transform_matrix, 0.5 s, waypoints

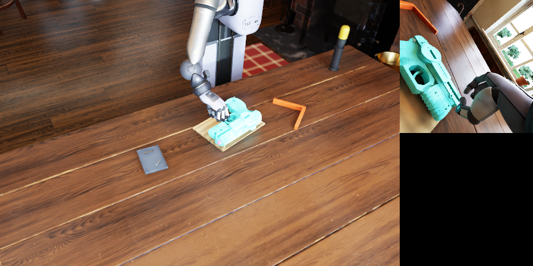R 478 -389 91, 9 1 -100, 92 39 9, 3, tips 15 28 91, 16 50 92, 5 37 62, -8 34 55. Base. Camera 1262 -931 884, -64 38 -67, 51 86 1
matrix: -0.391 0.916 0.093 0.478 0.920 0.392 0.010 -0.389 -0.027 0.089 -0.996 0.091; gripper: 0.003; thumb: 0.015 0.028 0.091; index: 0.016 0.050 0.092; middle: 0.005 0.037 0.062; ring: -0.008 0.034 0.055
base: 0.000 0.000 0.000

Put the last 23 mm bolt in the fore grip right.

matrix: 0.209 0.976 0.064 0.473 0.978 -0.207 -0.041 -0.394 -0.027 0.072 -0.997 0.089; index: 0.015 0.051 0.092; ring: -0.008 0.034 0.056
